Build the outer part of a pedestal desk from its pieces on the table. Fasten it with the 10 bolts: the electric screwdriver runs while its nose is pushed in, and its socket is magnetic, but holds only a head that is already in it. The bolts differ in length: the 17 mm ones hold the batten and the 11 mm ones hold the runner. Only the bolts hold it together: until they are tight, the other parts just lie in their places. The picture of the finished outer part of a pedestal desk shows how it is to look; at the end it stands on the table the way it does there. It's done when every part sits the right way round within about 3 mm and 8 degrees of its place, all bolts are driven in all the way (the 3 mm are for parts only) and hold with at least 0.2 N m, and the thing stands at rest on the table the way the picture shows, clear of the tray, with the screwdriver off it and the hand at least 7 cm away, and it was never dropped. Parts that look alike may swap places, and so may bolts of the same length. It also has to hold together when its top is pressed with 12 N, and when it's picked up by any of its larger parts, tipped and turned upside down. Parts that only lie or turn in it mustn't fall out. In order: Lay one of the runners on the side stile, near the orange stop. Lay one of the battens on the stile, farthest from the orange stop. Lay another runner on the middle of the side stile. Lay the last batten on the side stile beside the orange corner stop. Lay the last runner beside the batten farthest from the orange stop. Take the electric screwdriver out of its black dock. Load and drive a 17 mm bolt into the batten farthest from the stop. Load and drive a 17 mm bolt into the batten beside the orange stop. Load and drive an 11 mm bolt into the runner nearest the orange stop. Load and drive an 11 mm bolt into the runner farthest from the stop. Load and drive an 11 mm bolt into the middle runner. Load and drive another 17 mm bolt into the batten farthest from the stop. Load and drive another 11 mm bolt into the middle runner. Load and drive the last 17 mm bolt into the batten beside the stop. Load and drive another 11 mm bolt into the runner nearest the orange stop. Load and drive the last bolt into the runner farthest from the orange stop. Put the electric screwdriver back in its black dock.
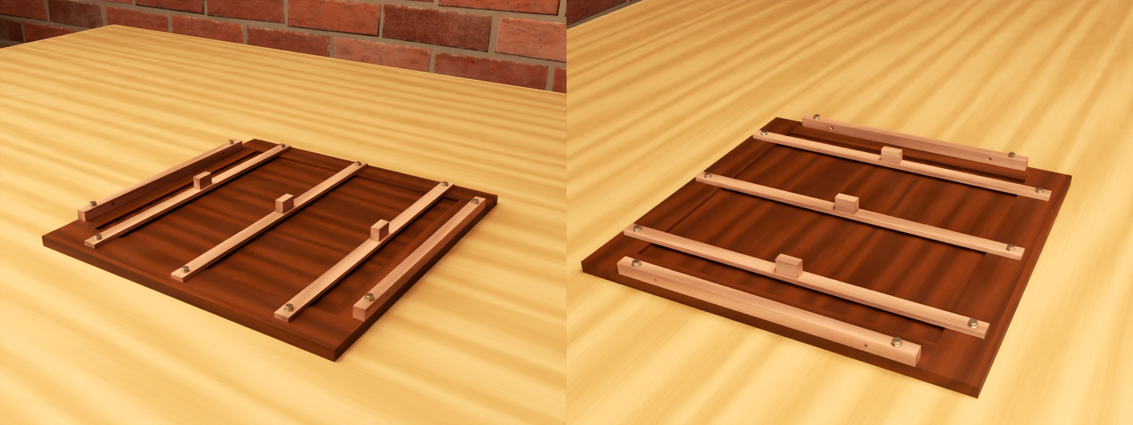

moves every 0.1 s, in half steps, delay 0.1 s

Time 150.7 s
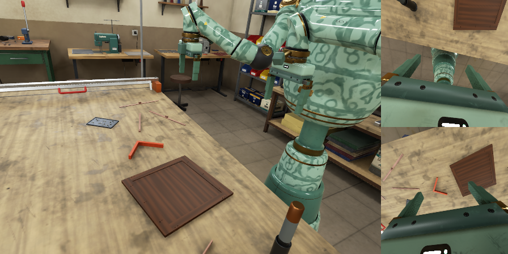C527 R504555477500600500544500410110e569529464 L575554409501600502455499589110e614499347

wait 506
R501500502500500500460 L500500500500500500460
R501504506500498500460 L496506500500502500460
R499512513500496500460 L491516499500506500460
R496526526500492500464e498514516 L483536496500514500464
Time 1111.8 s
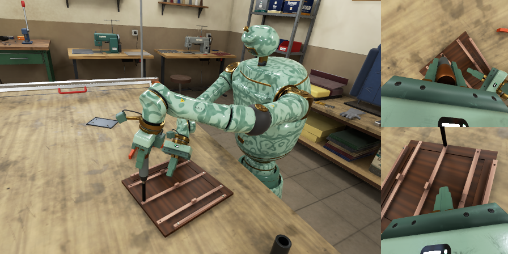C527 R493640423476571434406501535000e519610530 L472603392480598507523498597030e554564399

L504500500
L506500504
L502500506
L496500502
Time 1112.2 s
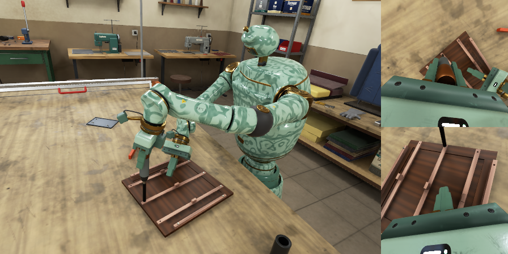C527 R492640423476571434406501535000e519610530 L473603392479598507523498597030e556564398

L494502501
L495500498
hold
L495500498
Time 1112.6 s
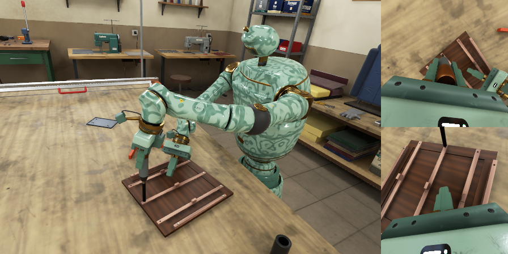C527 R493640423476571434406501535000e519610530 L472604392481598507523498597030e553563400

L497500497
L502498495
L505498496
L503500503
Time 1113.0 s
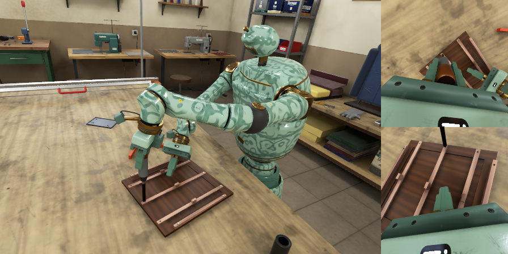C527 R492640423476571434406501535000e519610530 L472603392481598508523497597030e553563401

L501500506
L501500508
L501500508
L501498506
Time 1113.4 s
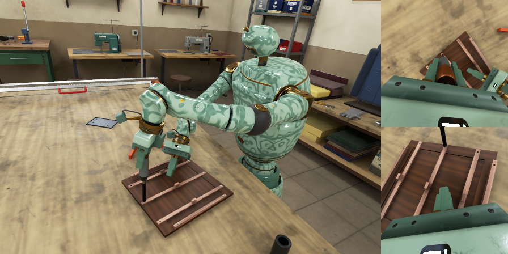C527 R493640423476571434406501535000e519610530 L472603393480598506523498597030e554564399

hold
L500500500
L500500496
hold
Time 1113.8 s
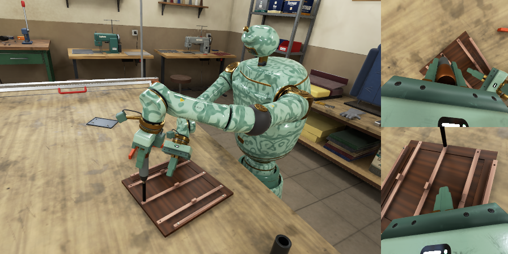C527 R493640423476571434406501535000e519610530 L472603393480598506523499597030e554564400

hold
hold
hold
Le489548511
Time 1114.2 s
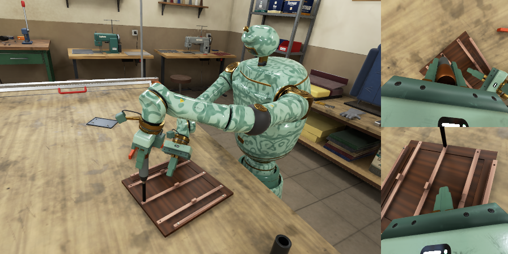C527 R493640423476571434406501535000e519610530 L472603393480598507523498597030e554564400

hold
hold
hold
hold
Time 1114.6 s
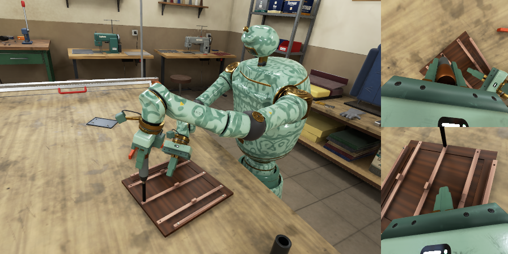C527 R493640423476571434406501535000e519611530 L472603392480598507523498597030e552569401

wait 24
L500502500
L500504500
L501506502
hold
hold
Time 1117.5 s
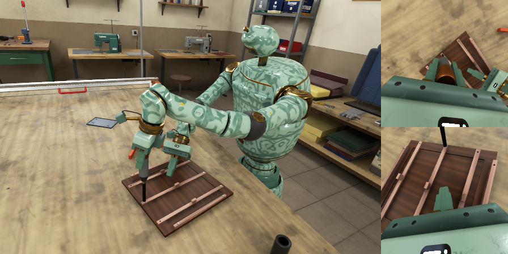C527 R493640423476571434406501535000e519611530 L472604393480598507523498597030e552570401

hold
hold
hold
L500504500
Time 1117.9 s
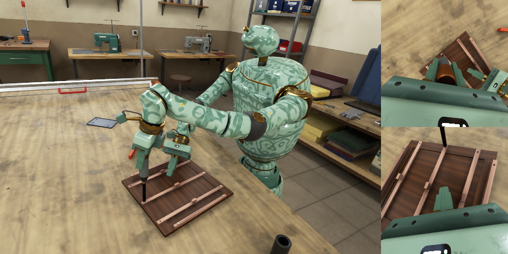C527 R493640423476571434406501535000e519611530 L472604392480598507523498597030e552570401

hold
R502496499 L500506500
R504498498
R501512497
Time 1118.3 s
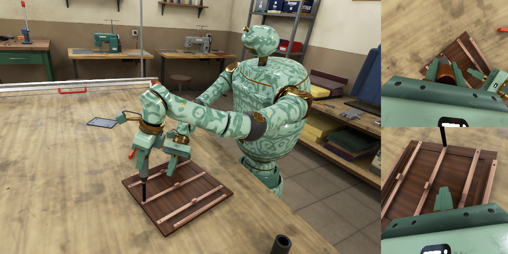C527 R493640423476571434406501535000e519610530 L472604392480598507523498597030e552570401

R499524498
R500522500 L500506500
R500512500
R500506500
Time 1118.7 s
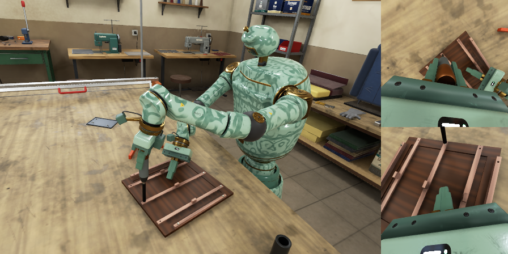C527 R493643422476571434406501535000e520611530 L472604392480598507523498597030e552570401

hold
L500506500
L500506500
hold
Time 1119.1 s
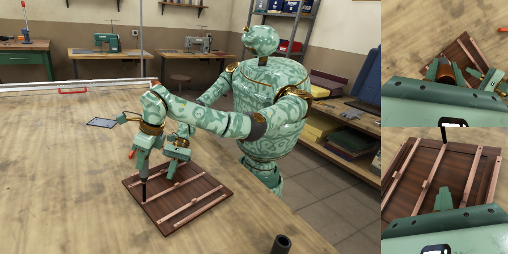C527 R493643422476571433406501535000e520612530 L472604392480598507523498597030e553570401

hold
L498506501
hold
L500506500
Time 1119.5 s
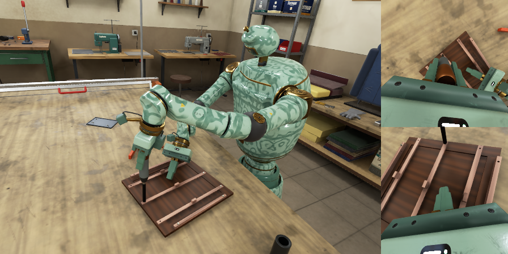C527 R493643422475570433406501535000e520612530 L472605392480598507523498597030e553570401

hold
hold
hold
hold
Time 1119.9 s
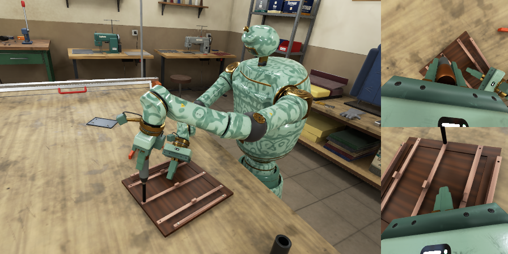C527 R493643422475570433406501535000e520612530 L472605392480598507523498597030e553570401

L500508500
hold
hold
hold
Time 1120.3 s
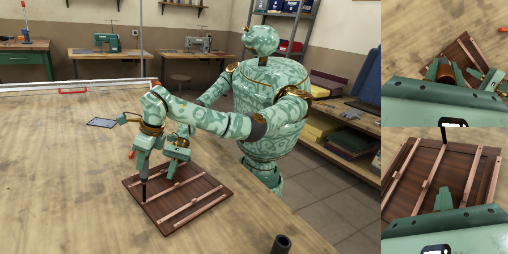C527 R493643422475570433406501535000e520612530 L472605392480598507523498597030e553571401

hold
hold
hold
L498508501
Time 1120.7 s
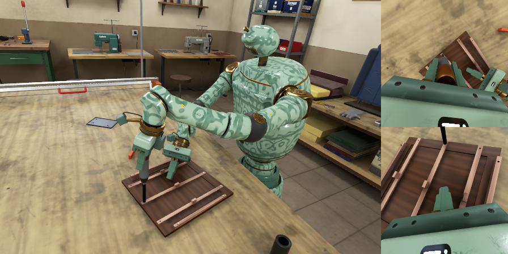C527 R493643422475570433406501535000e520612530 L472605392480598507523498597030e553571401

hold
hold
L500506500
hold
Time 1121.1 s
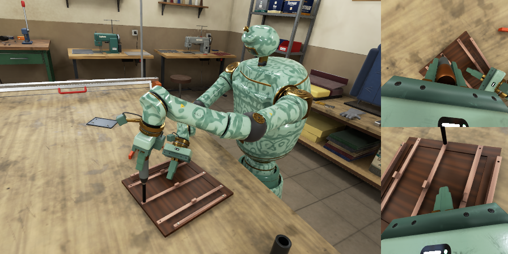C527 R493643422475570433406501535000e520612530 L472605393480598507523498597030e553571401

hold
L500508500
hold
hold
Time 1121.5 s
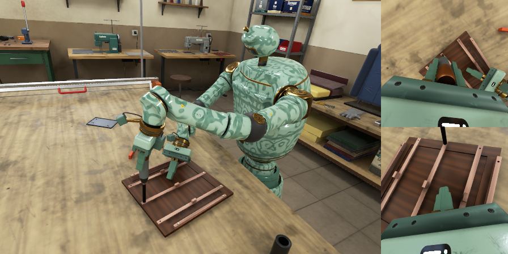C527 R493643422475570433406501535000e520612530 L472605393480598507523498597030e553571401

hold
hold
hold
hold
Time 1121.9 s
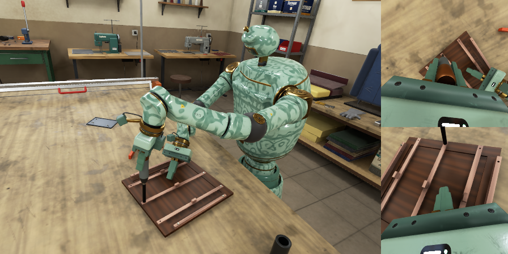C527 R493643422475570433406501535000e520612530 L472605393480598507523498597030e553571401

hold
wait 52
L500508500
hold
hold
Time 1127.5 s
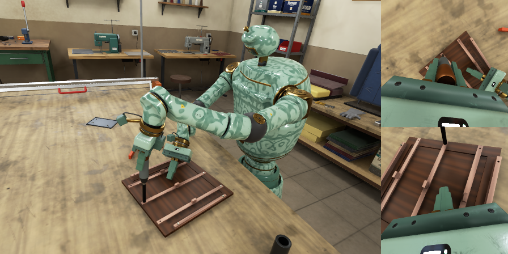C527 R493643422475570433406501535000e520612530 L472605393480598507523498597030e553571401

hold
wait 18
L500504500
L500498500
L499490498
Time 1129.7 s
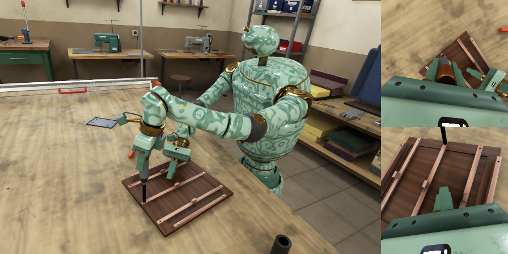C527 R493643422475571433406501535000e520612530 L472605393480598507523498597030e553571401

L499482498
L500474500
L502468504
R500502500 L504472509500506500500
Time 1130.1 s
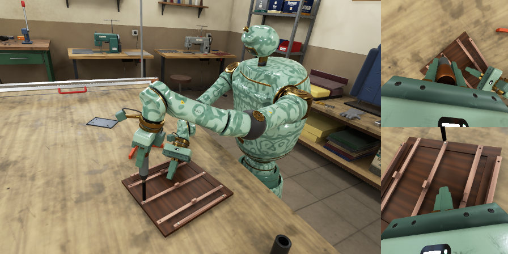C527 R493643422476571434406501535000e520612530 L472601392480598507524498597030e552569401

R501490502 L507464521500520500500
R501472502500500500514 L513454536500534500500
R503448501 L519448550500546500500
R503440503 L523452555500550500500
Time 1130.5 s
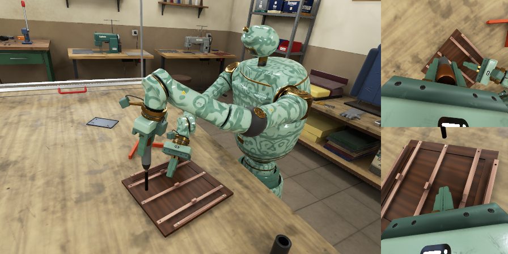C527 R493639423476571434406501535013e519611530 L474593398482598510541498591029e552566401

R501444502 L522460552500546500500
R498456501 L519470544500538500500
R499470498 L514476538500530500500
R500482500 L512482528500524500500
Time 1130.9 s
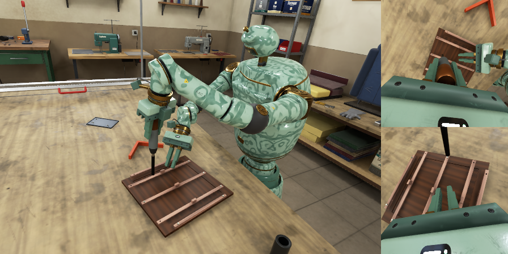C527 R493628423476571434406501535014e516606529 L478586408485598515568499574029e553563401

L509490520500516500500
L505494511500508500500
L504496505
hold
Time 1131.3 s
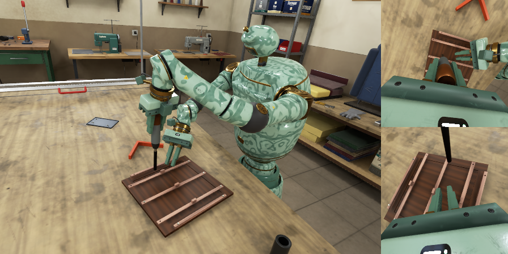C527 R492627423476571434406501535014e516605529 L479584412487598516575499566029e553563401

hold
hold
L501498502
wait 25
B499496505
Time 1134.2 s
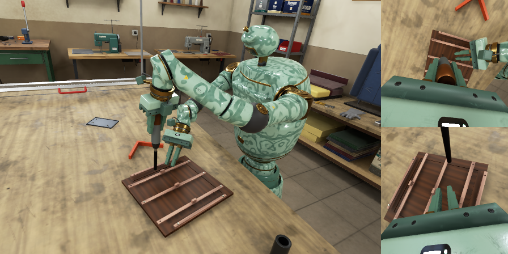C527 R492627423476571434406501535014e516605529 L480584412487598516575499566029e553563401

B497490514
B494482523
B492475533
B491469542
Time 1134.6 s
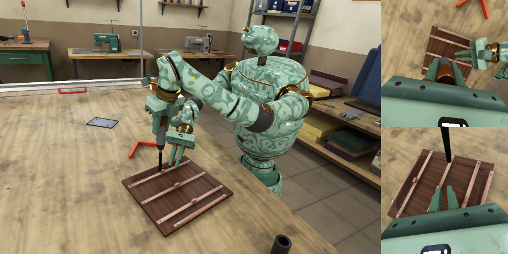C527 R498627422479571433405501530014e516605530 L485584411486598516571499570029e557563403

B489462550
B487456558
B486451563
B486446570
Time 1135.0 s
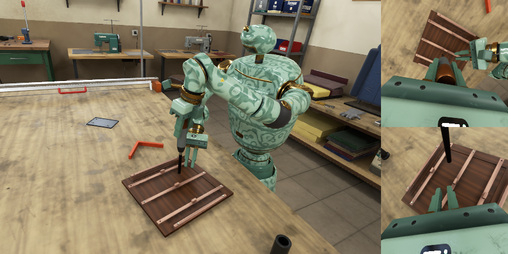C527 R514627422490571430401501515014e514605531 L503584409484598513559499581029e574563412

B485443575
B484441577
B484439579
B484438580
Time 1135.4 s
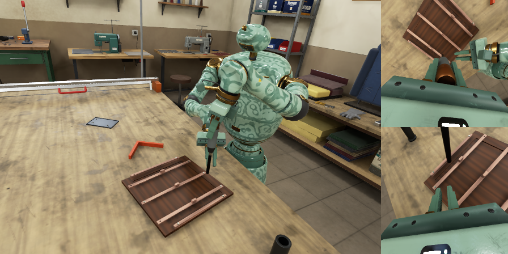C527 R536627427506571430400501492014e512605533 L529584412481598509539499592029e597563430

B484439580
B484441578
B485443575
B485445571
